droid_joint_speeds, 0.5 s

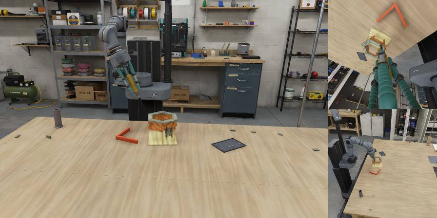R joints 38 -38 -3 114 6 79 -19, 454 35 270, 7 44 -90, -23 -87 -44, 30. Torso joints 680. Base. Camera 1678 297 595, -94 -8 -33, -9 100 0

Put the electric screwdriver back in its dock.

[0.24, 0.31, 0.01, -0.15, -0.39, 0.38, 0.45, 0.84, 0.000, 0.000, 0.000, 0.000]
